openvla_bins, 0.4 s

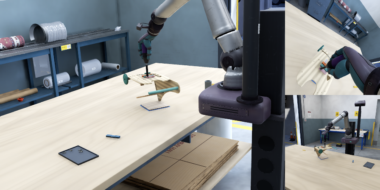R 16 -198 1868, 7 95 30, -58 -20 79, 26, tips 14 25 124, 20 66 125, 4 66 125, -12 61 122, -28 62 109. Base. Camera 622, -6 -96 -28

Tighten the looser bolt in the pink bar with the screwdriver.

128 128 128 128 128 128 29 128 128 128 128 128 128 128 128 128 128 128 128 128 128 128 128 128 128
